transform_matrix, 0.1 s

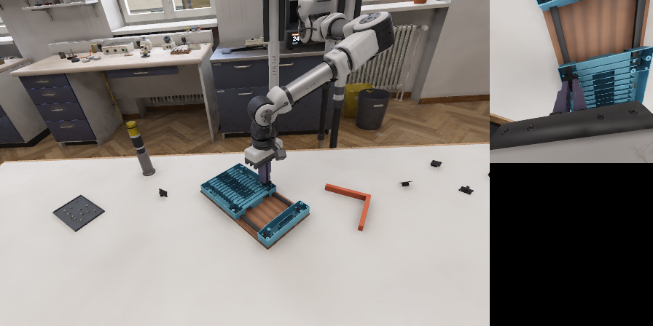R 737 -208 60, 0 -1 -100, 70 -71 1, 7. Base. Camera 1367 -194 573, -81 -9 -58, -5 100 -8
matrix: 0.713 0.701 0.001 0.737 0.701 -0.713 -0.006 -0.208 -0.004 0.005 -1.000 0.060; gripper: 0.007
base: 0.000 0.000 0.000

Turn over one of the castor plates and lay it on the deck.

matrix: 0.714 0.700 0.002 0.738 0.700 -0.714 -0.006 -0.207 -0.003 0.006 -1.000 0.053; gripper: 0.000
